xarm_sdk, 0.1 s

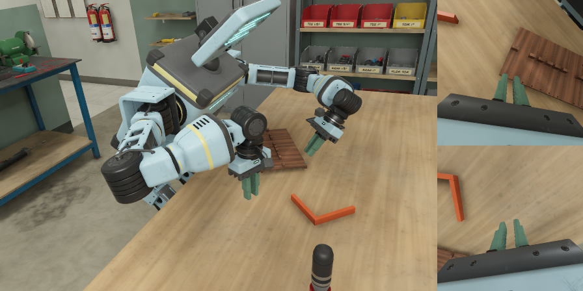R 429 -330 106, 0 0 -100, -42 -91 0, 17. L 501 36 53, -48 -38 -79, -65 76 3, 13. Base. Camera 734 -1055 674, -42 78 -47, 90 44 -7
right.set_servo_cartesian([429.1, -330.4, 106.5, 180.0, -0.1, -24.7])
right.set_gripper_position(129)
left.set_servo_cartesian([501.2, 36.2, 53.2, 177.8, -37.5, -137.7])
left.set_gripper_position(100)
base.move(0.0, 0.0, 0.0)

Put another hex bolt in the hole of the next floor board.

right.set_servo_cartesian([429.0, -330.0, 107.1, 180.0, -0.2, -24.8])
left.set_servo_cartesian([495.9, 67.1, 59.9, 177.8, -31.8, -117.7])
base.move(0.0, 0.3, 0.0)
